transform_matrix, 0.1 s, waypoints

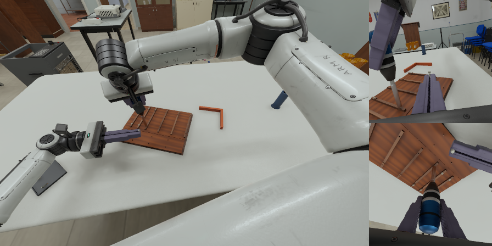R 564 22 163, 53 2 -84, -4 100 0, 37. L 460 51 104, -8 -99 -13, -100 8 0, 2. Base. Head -20 50. Camera 142 -26 491, 60 -22 -77, -34 -94 0
right matrix: -0.844 -0.043 0.535 0.564 -0.038 0.999 0.019 0.022 -0.535 -0.004 -0.845 0.163; gripper: 0.037
left matrix: -0.009 -0.997 -0.082 0.460 -0.126 0.082 -0.989 0.051 0.992 0.001 -0.127 0.104; gripper: 0.002
base: 0.000 0.000 0.000
head: -0.348 0.874

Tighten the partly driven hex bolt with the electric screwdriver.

right matrix: -0.844 -0.043 0.535 0.564 -0.039 0.999 0.019 0.022 -0.535 -0.005 -0.845 0.163; gripper: 0.027
left matrix: -0.012 -0.996 -0.084 0.460 -0.129 0.085 -0.988 0.051 0.992 -0.001 -0.129 0.104; gripper: 0.000
head: -0.345 0.876
